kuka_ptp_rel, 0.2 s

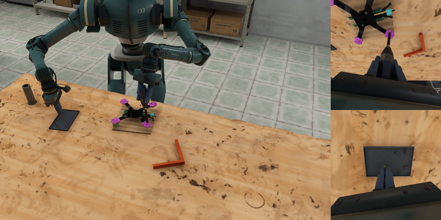R joints 44 58 -48 95 -108 87 -66, 468 -340 42, 5 12 -99, 100 4 6, 2. L joints 68 25 -58 93 56 -89 19, 568 74 187, 41 -20 -89, 58 81 8, 34. Torso joints 347. Base. Camera 1518 139 905, -77 3 -63, 3 100 0

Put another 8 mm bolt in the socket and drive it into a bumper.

R: PTP_REL {A1 -5.23, A2 4.02, A3 4.85, A4 4.18, A5 6.47, A6 -8.63, A7 3.79}
R: GRIP(0.2)
L: PTP_REL {A1 1.61, A2 -3.51, A3 -6.40, A4 4.09, A5 -9.14, A6 -4.12, A7 5.06}
L: GRIP(0.0)
